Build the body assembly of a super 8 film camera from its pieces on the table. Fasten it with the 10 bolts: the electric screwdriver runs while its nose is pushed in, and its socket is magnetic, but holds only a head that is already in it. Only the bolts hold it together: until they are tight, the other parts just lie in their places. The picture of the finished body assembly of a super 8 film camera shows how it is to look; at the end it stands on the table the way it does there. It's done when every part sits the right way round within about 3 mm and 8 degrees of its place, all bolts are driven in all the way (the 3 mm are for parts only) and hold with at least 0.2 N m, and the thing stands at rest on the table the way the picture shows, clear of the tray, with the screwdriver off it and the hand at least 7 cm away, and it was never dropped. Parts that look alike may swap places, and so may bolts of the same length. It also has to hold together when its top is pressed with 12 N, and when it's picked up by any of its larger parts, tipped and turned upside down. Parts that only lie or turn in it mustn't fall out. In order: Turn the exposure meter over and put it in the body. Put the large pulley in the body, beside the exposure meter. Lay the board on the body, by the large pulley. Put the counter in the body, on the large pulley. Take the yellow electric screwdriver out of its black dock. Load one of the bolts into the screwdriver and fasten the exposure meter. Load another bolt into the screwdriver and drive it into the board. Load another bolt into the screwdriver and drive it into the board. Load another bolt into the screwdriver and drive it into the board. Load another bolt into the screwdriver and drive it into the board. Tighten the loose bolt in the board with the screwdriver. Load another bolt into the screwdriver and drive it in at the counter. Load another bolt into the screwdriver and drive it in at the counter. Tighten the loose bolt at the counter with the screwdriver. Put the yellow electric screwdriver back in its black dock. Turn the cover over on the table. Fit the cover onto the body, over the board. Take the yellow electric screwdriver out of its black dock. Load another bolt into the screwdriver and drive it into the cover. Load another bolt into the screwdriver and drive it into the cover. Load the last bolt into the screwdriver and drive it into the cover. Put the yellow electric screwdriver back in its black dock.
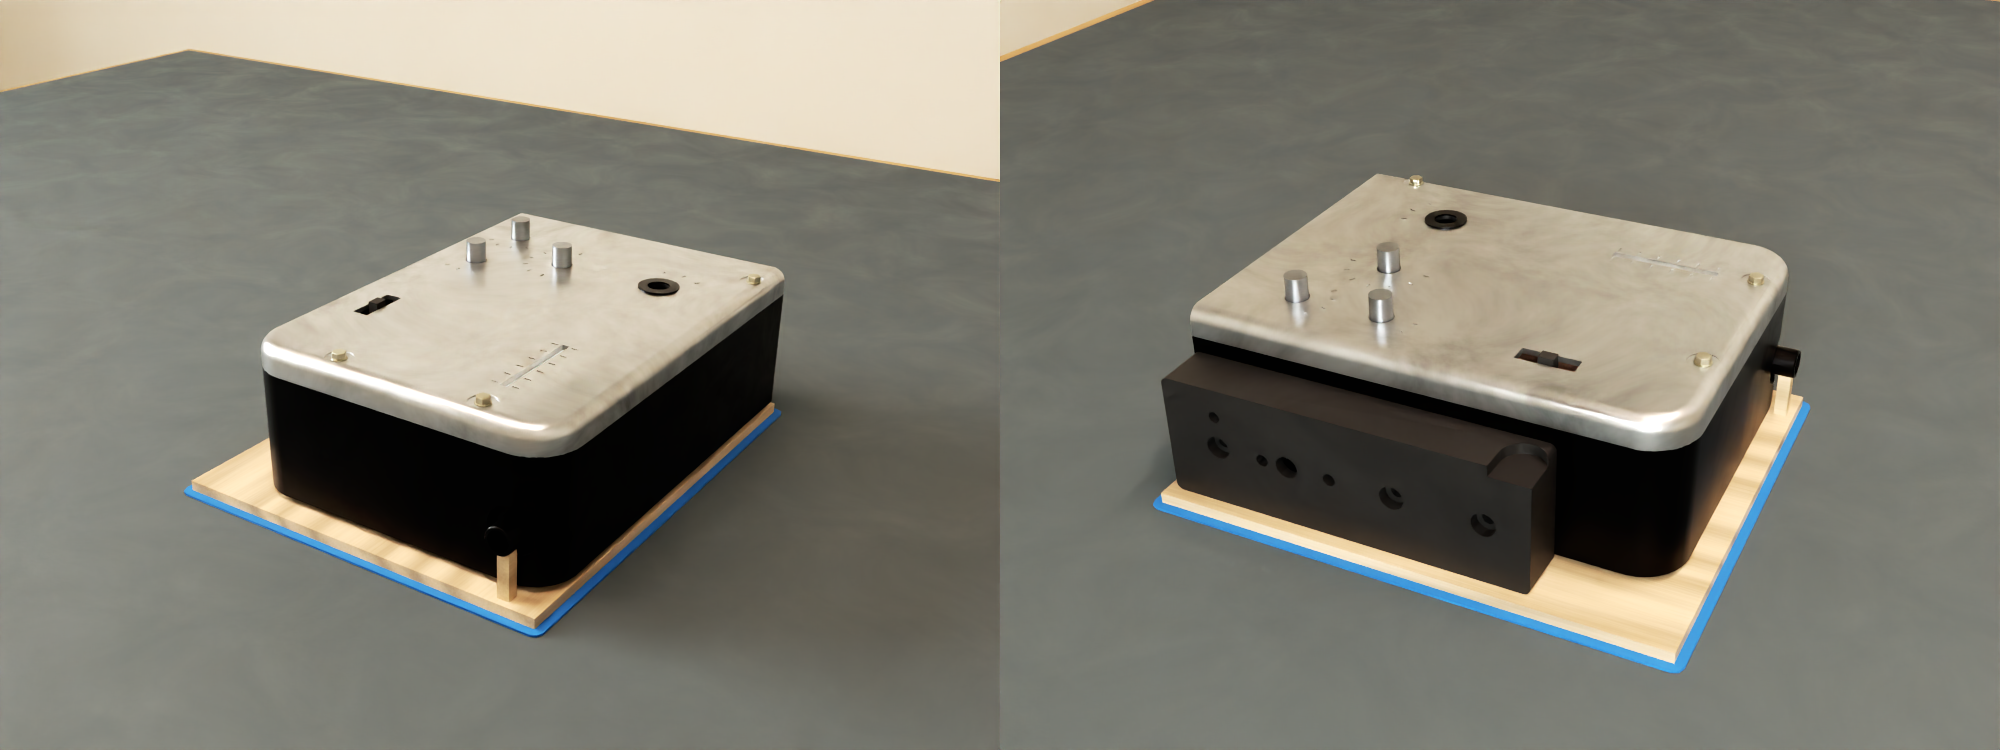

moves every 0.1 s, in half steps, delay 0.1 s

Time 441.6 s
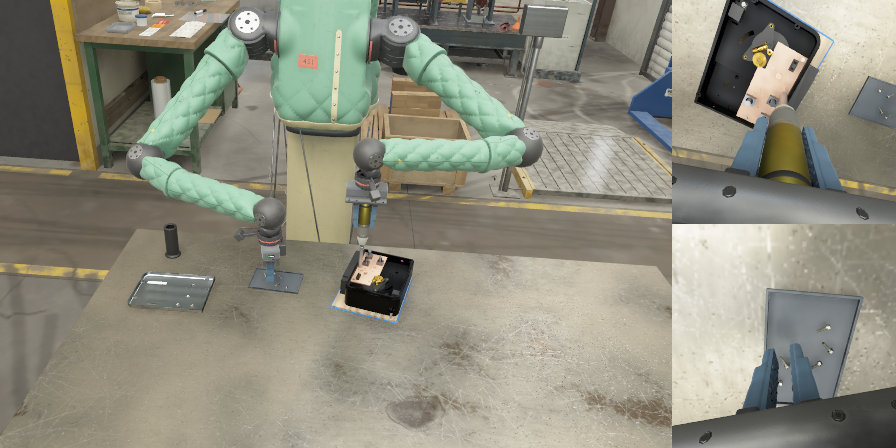C531 R465756595501600501484499599014e362699668 L531711600499600501400499506034e645664650

hold
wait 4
R500496502500492500500 L499502504
R499492504500482500500 L500496502
R499488504500466500500 L500486502
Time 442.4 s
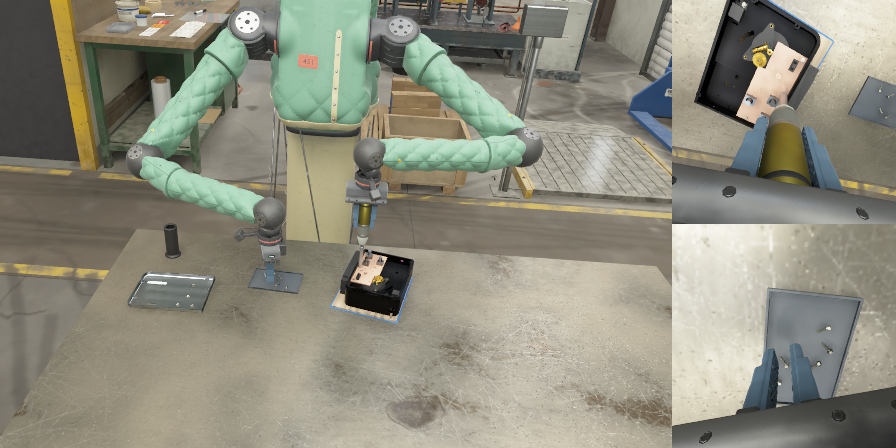C531 R465755595501600501480499598014e362699668 L531711600499600501400499506034e645664650

R501488504500452500500 L498478502
R501488504500440500500 L495468495
R501490506500430500500 L492462485
R501492506500426500500 L487466471
